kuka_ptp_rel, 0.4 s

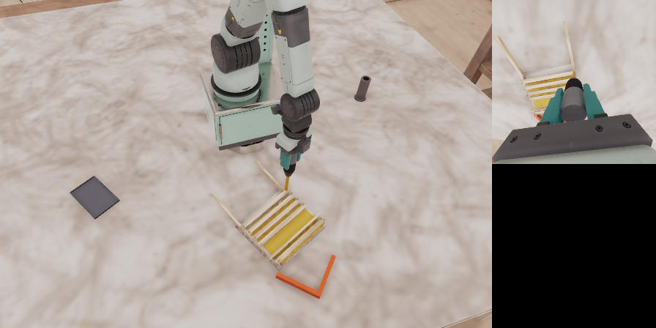R joints -12 22 2 138 -3 20 -9, 303 44 190, -1 0 -100, -43 90 0, 36. Camera 901 -280 1010, -59 19 -78, 30 95 0

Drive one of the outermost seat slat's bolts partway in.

PTP_REL {A1 0.14, A2 -1.10, A3 0.14, A4 -0.15, A5 0.11, A6 1.24, A7 -0.11}
GRIP(0.2)
